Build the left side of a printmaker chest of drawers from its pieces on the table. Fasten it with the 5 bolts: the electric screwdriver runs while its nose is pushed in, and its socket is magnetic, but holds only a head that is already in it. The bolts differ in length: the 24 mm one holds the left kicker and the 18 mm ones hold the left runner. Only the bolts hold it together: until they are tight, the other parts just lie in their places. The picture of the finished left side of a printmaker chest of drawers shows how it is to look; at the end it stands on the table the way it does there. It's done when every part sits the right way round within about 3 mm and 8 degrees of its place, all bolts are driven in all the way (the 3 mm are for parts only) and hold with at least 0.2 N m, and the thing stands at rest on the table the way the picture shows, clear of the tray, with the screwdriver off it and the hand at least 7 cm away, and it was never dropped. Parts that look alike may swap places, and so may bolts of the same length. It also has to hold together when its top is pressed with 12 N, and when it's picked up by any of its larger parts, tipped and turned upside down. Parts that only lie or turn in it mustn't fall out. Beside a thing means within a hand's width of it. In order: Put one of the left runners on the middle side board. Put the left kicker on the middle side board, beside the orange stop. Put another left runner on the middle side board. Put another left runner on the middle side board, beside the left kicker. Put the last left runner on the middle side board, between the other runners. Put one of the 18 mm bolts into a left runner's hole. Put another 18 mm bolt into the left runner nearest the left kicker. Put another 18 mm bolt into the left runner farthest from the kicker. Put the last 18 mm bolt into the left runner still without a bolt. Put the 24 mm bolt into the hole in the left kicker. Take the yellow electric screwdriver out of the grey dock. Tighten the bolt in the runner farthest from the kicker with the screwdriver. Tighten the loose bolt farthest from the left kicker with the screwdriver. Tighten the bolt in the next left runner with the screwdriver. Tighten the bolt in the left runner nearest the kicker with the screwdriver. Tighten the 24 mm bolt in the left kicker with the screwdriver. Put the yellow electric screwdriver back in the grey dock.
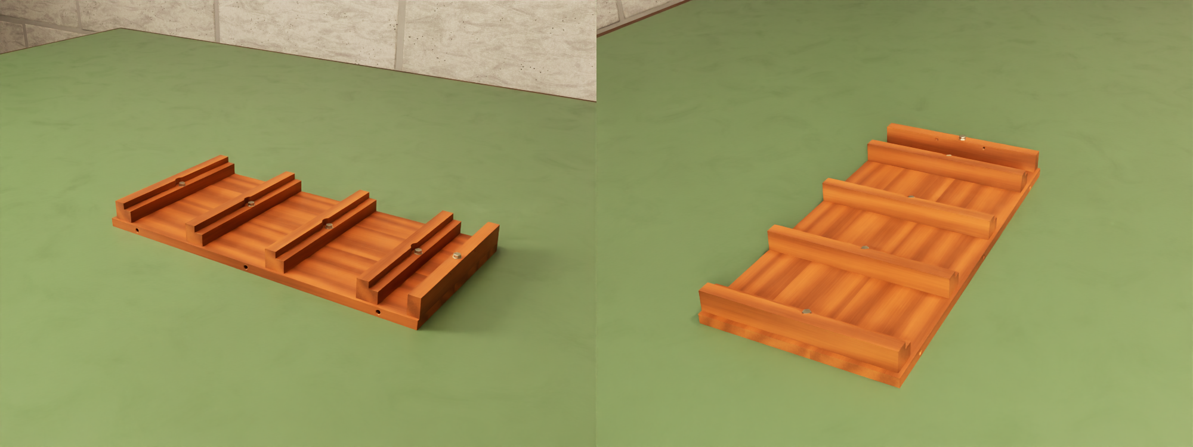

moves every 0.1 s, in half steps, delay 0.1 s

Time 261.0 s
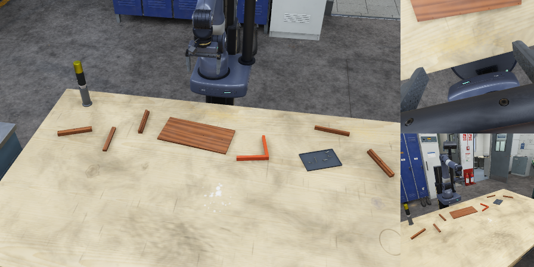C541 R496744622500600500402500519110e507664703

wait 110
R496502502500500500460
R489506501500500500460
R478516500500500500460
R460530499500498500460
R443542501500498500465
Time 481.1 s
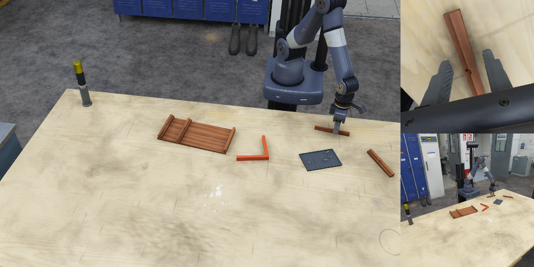C541 R639808602500600500467500406040e619678645

R498512501
R499506503
hold
hold
hold
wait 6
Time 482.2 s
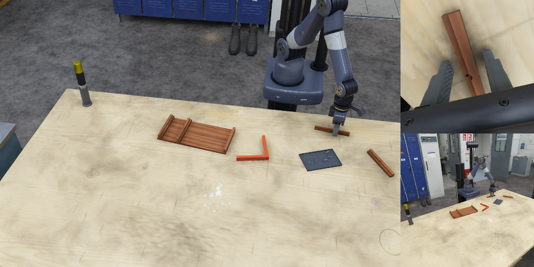C541 R639811602500600499467499406040e620680643

hold
hold
hold
hold
R498500501500500500460
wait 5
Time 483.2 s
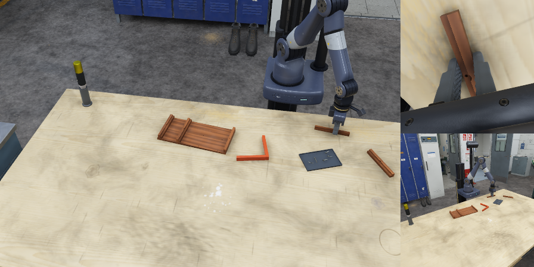C541 R639811602500600499467499406018e620680643

R498498501
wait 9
R498494501
R498484501
R488472499500504500500
R464464495500512500500
R437464493500522500500
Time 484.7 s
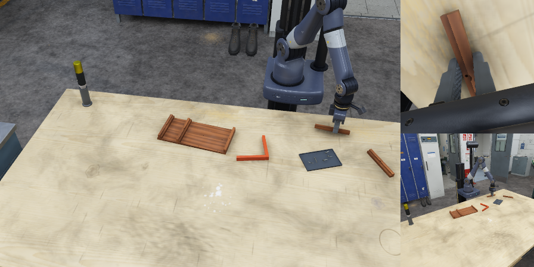C541 R639809602500600499467499406017e618678645

R412478493500530500500
R396488492500534500500
R390492488500538500500
R391496490501538502500
R394496491501538502500
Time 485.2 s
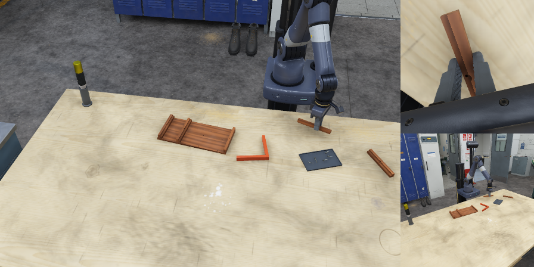C541 R615802599501600500441500419017e605674648

R393494489501538502500
R393492489499538503500
R391494490499538503500
R389496486500538500500
R388496485500538500500
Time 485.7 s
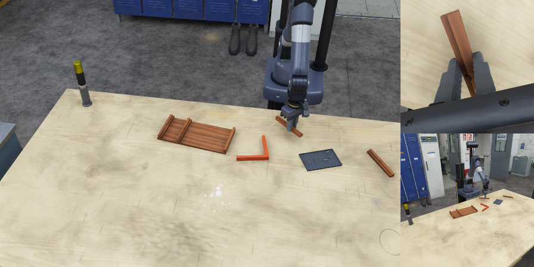C541 R586801597500600500417500445017e592675647

R392496487501538502500
R395496488501538502500
R395496488501538502500
R394496487499538503500
R393494489499536503500
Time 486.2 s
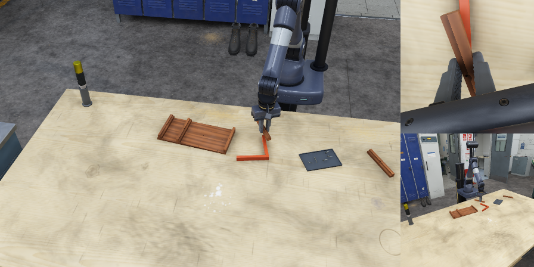C541 R559800593501600500403501475017e578678645

R392494492500536500500
R391494490500538500500
R395494488501538502500
R399496488499536503500
R413502490498530501500
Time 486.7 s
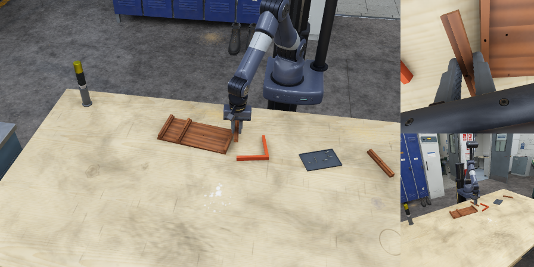C541 R527798590500600501401500513017e564685642

R437514493500522500500
R463522498501514502500
R482522500
R496516502498502501500
R503508501
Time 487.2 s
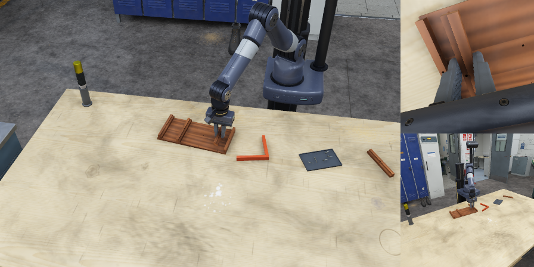C541 R512802588500600501405500531017e555692639

hold
hold
hold
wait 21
R501504502
R501510502
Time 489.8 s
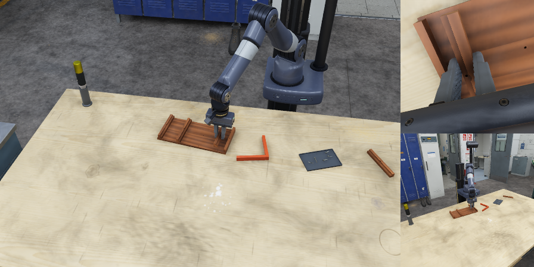C541 R512804588500600500405500531017e555692639

R503516501
R503518501
R501516502
R501512502
R501508502
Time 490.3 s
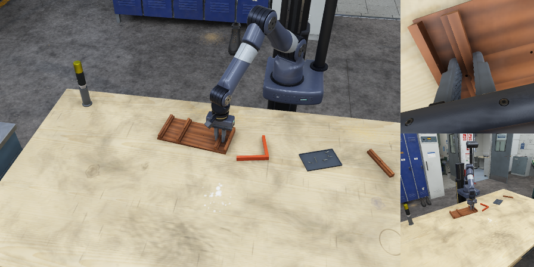C541 R512808588500600500405500531017e554694638

R501504502
R501504502
hold
R501502502
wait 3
R501502502500500500514
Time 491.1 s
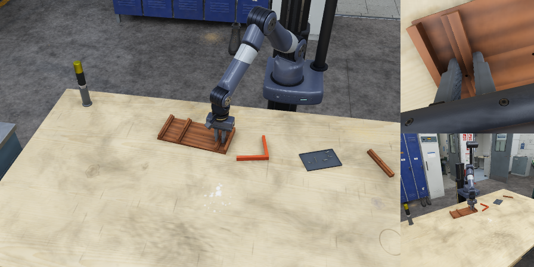C541 R512809588500600500405500532017e553695637

R501502502500500500510
hold
hold
hold
hold
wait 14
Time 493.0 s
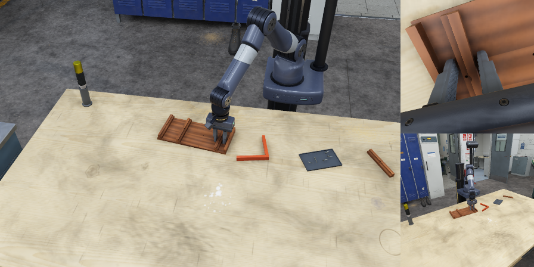C541 R512809588500600500405500532027e553695637

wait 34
R501498502
R501492502
R500482500
R502466499
R511456499
R543456493500496500500
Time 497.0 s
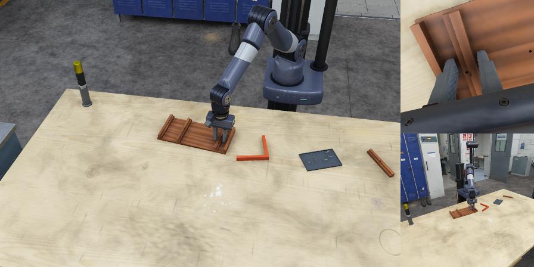C541 R513806588500600500405500532027e555693638

R577466485500490500528
R597478480500488500500
R601488480500488500500
R603494479500488500500
R603496479500490500500
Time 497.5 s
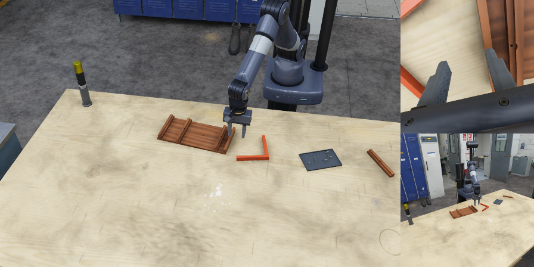C541 R532798584499600500403499524050e567685639

R600496481499490498500
R600494481499488498500
R600494481499488498500
R601496480500488500500
R601496478500488500500
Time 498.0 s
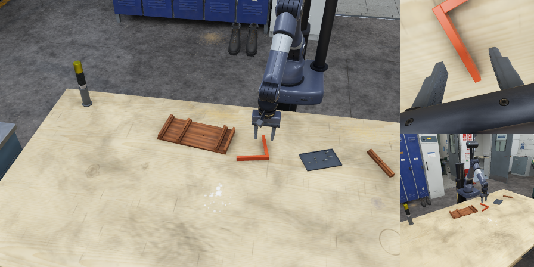C541 R560797578500600500401500513055e580682638

R601496478499488498500
R601494480499488498500
R603494479500488500500
R603494479502488499500
R601496480501490497500
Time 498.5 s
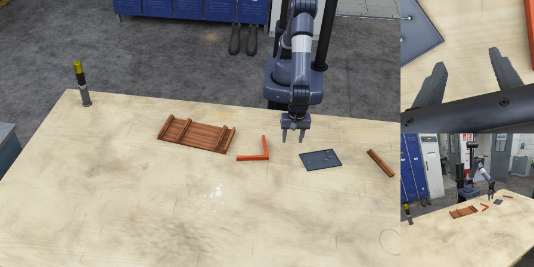C541 R588796572499600500400499502055e593682636

R601494478499490498500
R601494480499488498500
R601494480499488498500
R601496480499488498500
R600498481500488500500
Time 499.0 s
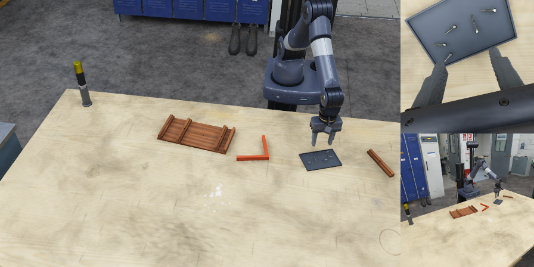C541 R616795566500600500400500491055e606685632

R601496478500488500500
R599494479499488498500
R600494481499488498500
R598494482499488498500
R600496481499490498500
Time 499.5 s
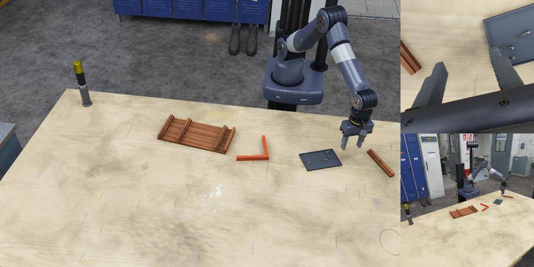C541 R644794560500600500402500480055e620691628

R595494481500490500500
R589494482500490500500
R573496485499490498500
R557496490499492498500
R539496493
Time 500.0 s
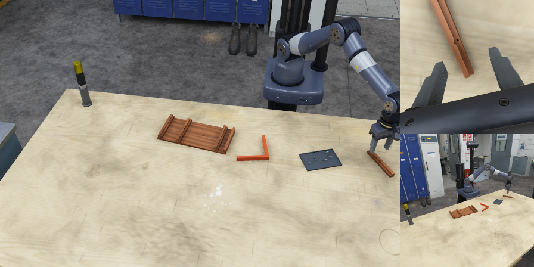C541 R669793555499600500404500471055e632702624

R522498496
R508498498
R501498502500498500500
hold
hold
